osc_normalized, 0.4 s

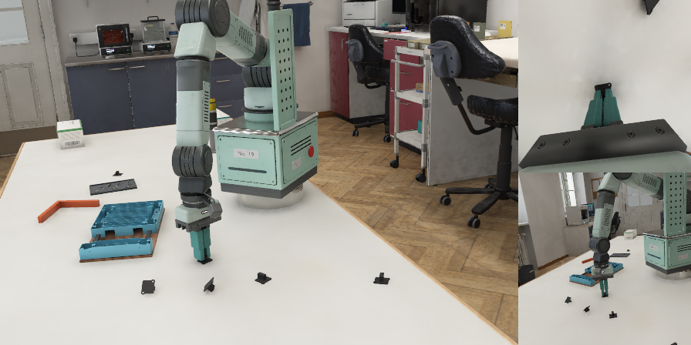R -48 426 779, 0 0 -100, 30 96 0, 7. Camera -783 1411 1347, 48 -83 -30, -87 -48 -6

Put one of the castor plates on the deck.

[0.075, -0.025, 0.161, -0.003, -0.001, -0.061, 1.00]
